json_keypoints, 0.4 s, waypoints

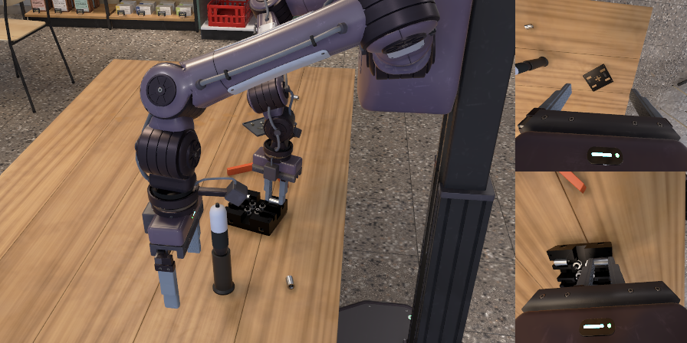R 321 2 57, 6 -1 -100, -96 28 -6, 26. L 377 560 302, 0 0 -100, 0 100 0, 110. Base. Camera 143 1197 896, 15 -83 -53, -99 -17 -3
{"right": {"points": [313.7, 3.9, 176.5, 342.6, -4.2, 58.1, 298.9, 8.3, 55.3]}, "left": {"points": [377.1, 560.0, 421.6, 377.3, 624.7, 301.4, 377.2, 494.7, 301.7]}, "base": [0.0, 0.0, 0.000]}

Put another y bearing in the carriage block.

{"right": {"points": [322.9, 1.3, 172.8, 332.5, -1.7, 52.8, 312.8, 3.9, 52.8]}, "left": {"points": [376.5, 559.5, 421.4, 376.5, 624.0, 301.1, 376.4, 494.0, 301.7]}, "base": [-0.1, 0.0, 0.000]}
